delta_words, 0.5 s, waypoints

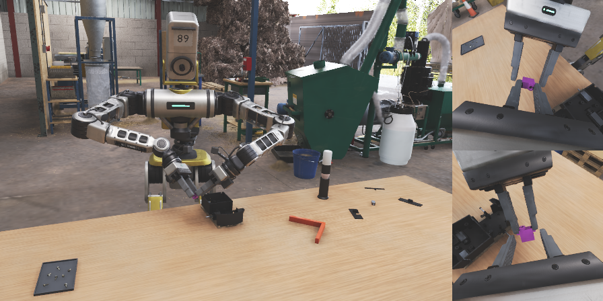R -100 520 1233, 60 67 -44, -28 -34 -90, 50. L -73 512 1227, -75 66 -3, 27 34 90, 25. Base. Camera 643, 1 28 96, 100 -3 0

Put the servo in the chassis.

R left 89 up 57 away 37 tipaway 1 ccw 5 tipleft 10 L right 37 down 13 away 37 tipnear 12 cw 18 tipright 25 close 25 B500500500
